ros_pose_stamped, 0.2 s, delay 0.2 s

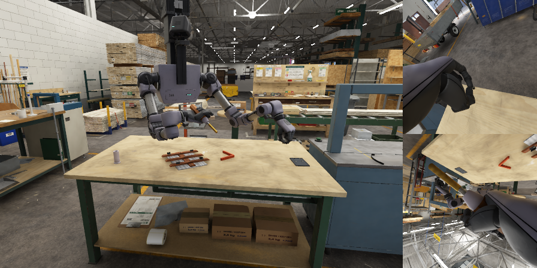R 520 28 1218, 17 80 57, -45 58 -68, 0, tips 35 62 104, 21 37 69, 5 35 69, -11 31 64, -25 29 62. L 601 447 1005, 0 0 -100, -98 -20 0, 0, tips 16 -41 108, 21 -53 109, 5 -44 64, -12 -42 57, -28 -40 52. Base. Camera 1541 -436 1384, -90 36 -26, 37 93 0
right_pose: {position: {x: 0.5202, y: 0.0279, z: 1.2177}, orientation: {x: -0.424, y: 0.180, z: 0.173, w: 0.870}}
right_gripper: {position: 0.0000}
right_thumb: {thumb_x: 0.0348, thumb_y: 0.0622, thumb_z: 0.1038}
right_index: {index_x: 0.0211, index_y: 0.0369, index_z: 0.0686}
right_middle: {middle_x: 0.0050, middle_y: 0.0355, middle_z: 0.0686}
right_ring: {ring_x: -0.0105, ring_y: 0.0314, ring_z: 0.0645}
right_little: {little_x: -0.0252, little_y: 0.0291, little_z: 0.0619}
left_pose: {position: {x: 0.6007, y: 0.4474, z: 1.0053}, orientation: {x: 0.775, y: -0.632, z: 0.000, w: 0.003}}
left_gripper: {position: 0.0000}
left_thumb: {thumb_x: 0.0158, thumb_y: -0.0413, thumb_z: 0.1078}
left_index: {index_x: 0.0214, index_y: -0.0527, index_z: 0.1088}
left_middle: {middle_x: 0.0050, middle_y: -0.0443, middle_z: 0.0642}
left_ring: {ring_x: -0.0117, ring_y: -0.0423, ring_z: 0.0571}
left_little: {little_x: -0.0276, little_y: -0.0396, little_z: 0.0517}
base: {forward: 0.0000, left: 0.0000, turn_left: 0.000}

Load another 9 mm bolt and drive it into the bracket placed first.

right_pose: {position: {x: 0.5199, y: 0.0279, z: 1.2211}, orientation: {x: -0.426, y: 0.182, z: 0.172, w: 0.870}}
right_thumb: {thumb_x: 0.0339, thumb_y: 0.0651, thumb_z: 0.1023}
right_index: {index_x: 0.0211, index_y: 0.0459, index_z: 0.0566}
right_middle: {middle_x: 0.0060, middle_y: 0.0455, middle_z: 0.0577}
right_ring: {ring_x: -0.0105, ring_y: 0.0424, ring_z: 0.0525}
right_little: {little_x: -0.0272, little_y: 0.0402, little_z: 0.0451}
left_pose: {position: {x: 0.6006, y: 0.4471, z: 1.0082}, orientation: {x: 0.776, y: -0.631, z: 0.000, w: 0.001}}
left_thumb: {thumb_x: 0.0169, thumb_y: -0.0433, thumb_z: 0.1073}
left_index: {index_x: 0.0213, index_y: -0.0490, index_z: 0.1060}
left_middle: {middle_x: 0.0050, middle_y: -0.0443, middle_z: 0.0641}
left_ring: {ring_x: -0.0117, ring_y: -0.0424, ring_z: 0.0570}
left_little: {little_x: -0.0276, little_y: -0.0396, little_z: 0.0516}
base: {forward: -0.0001, left: 0.0001, turn_left: 0.000}
